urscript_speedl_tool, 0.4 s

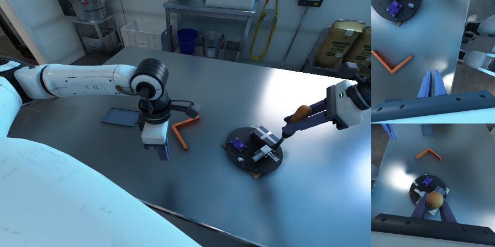R 322 401 363, -47 84 27, 47 -2 88, 34. L -64 443 282, 1 100 0, -5 0 -100, 9. Base. Head 33 48. Camera 1322, 0 74 68, 100 0 0

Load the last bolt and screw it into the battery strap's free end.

speedl(in_tool([-0.007, 0.000, 0.015, 0.00, 0.00, 0.00]), a=5) # right
rq_move(255) # right
speedl(in_tool([0.000, 0.000, 0.000, 0.00, 0.00, 0.00]), a=5) # left
rq_move(236) # left
set_base([0.000, 0.000, 0.000])
set_head([0.00, 0.00])
